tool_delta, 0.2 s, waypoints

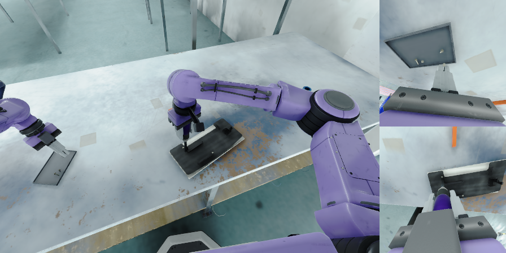R -17 482 356, -1 100 2, 79 -1 62, 37. L -501 589 333, 34 92 -19, 49 0 87, 2. Base. Camera 634, 0 78 62, 100 0 0

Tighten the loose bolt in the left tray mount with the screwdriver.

R500500503500500500464 L500501499500500500503 B500500500
